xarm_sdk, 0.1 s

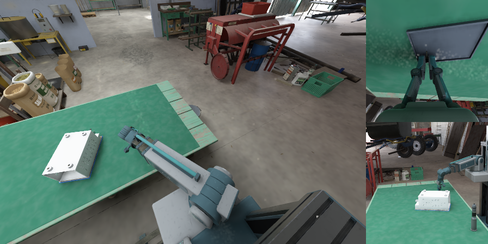R 550 158 21, 11 -29 -95, 94 34 0, 6. Base. Head -28 50. Camera 23 133 806, 57 -31 -76, -47 -88 0
arm.set_servo_cartesian([550.3, 158.3, 21.0, 179.9, 18.2, 109.6])
arm.set_gripper_position(55)
base.move(0.0, 0.0, 0.0)
head.move(-28.2, 49.5)

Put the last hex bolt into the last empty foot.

arm.set_servo_cartesian([550.3, 158.3, 25.5, 179.9, 18.2, 109.6])
arm.set_gripper_position(3)
base.move(0.0, 0.1, 0.0)
